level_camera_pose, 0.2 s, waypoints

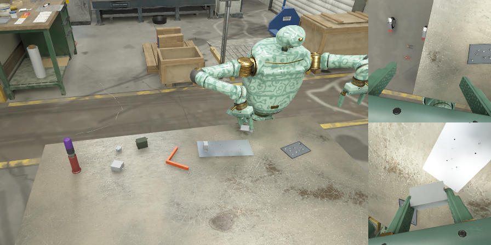R 354 932 1225, 32 92 -22, -67 38 64, 53. L 908 811 1285, 0 100 0, -98 0 -21, 110. Base. Camera 1090, 1 59 80, 100 -1 0
R589733556532592478433538564053 L727703571500600500402500479110 B500500500

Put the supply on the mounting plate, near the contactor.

R586734556535591480424540551039
